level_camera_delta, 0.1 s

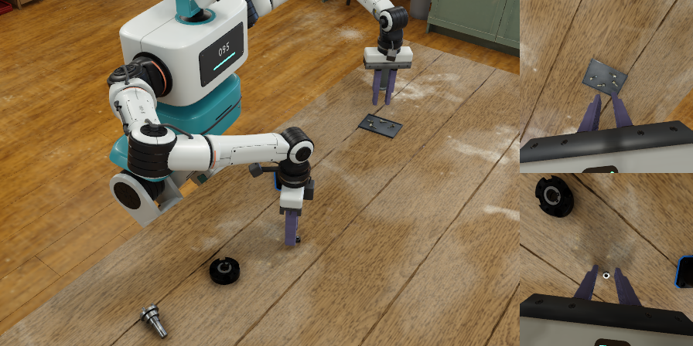R 70 955 920, 0 100 -1, 15 1 99, 39. L 360 909 1426, 1 100 1, -100 1 -2, 26. Base. Camera 982, 0 64 77, 100 0 0

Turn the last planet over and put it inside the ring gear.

R500502501500490500502 L500500500 B500500500
